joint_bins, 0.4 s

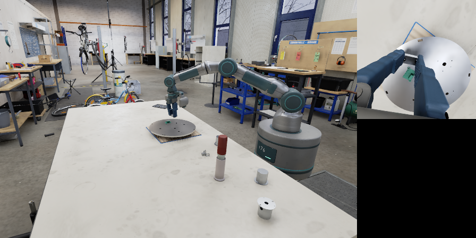R joints 40 59 53 -5 73 -59, 560 -478 76, -12 -2 -99, -35 94 3, 29. Torso joints 87. Base. Camera 1074 786 530, -37 -87 -33, -92 39 1

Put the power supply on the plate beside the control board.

120 126 133 128 126 40 63 128 128 128 128
